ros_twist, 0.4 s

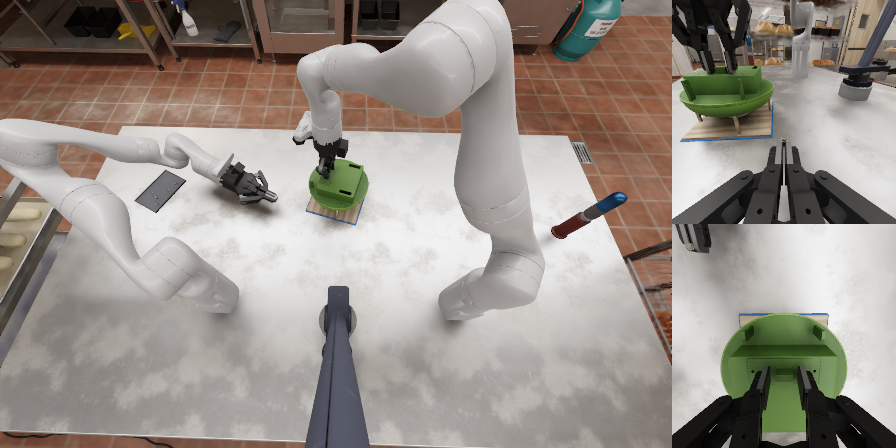R 415 39 141, 0 -1 -100, 96 -28 0, 31. L 360 224 66, -34 -91 -25, -94 35 1, 2. Camera -98 2 805, 44 1 -90, 3 -100 0

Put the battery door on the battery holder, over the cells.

right_twist: {linear: {x: -0.001, y: 0.000, z: 0.030}, angular: {x: 0.00, y: 0.00, z: 0.00}}
right_gripper: {position: 0.031}
left_twist: {linear: {x: 0.000, y: 0.000, z: 0.000}, angular: {x: 0.00, y: 0.00, z: 0.00}}
left_gripper: {position: 0.000}
